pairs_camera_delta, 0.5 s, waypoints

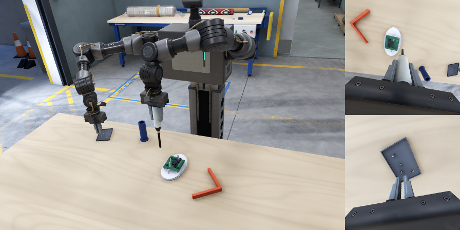R -415 92 1471, 8 85 52, 97 5 -23, 9. L -69 12 1139, 7 85 52, -90 -17 41, 30. Base. Camera 865, -7 -85 -52

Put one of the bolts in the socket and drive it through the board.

R: position x=-2 y=+8 z=+2 rotation rx=+0.6 ry=+6.0 rz=+3.7 grip=+1 | L: position x=+0 y=-1 z=-1 grip=-10 | base forward=+0 left=+0 turn_left=+0.0
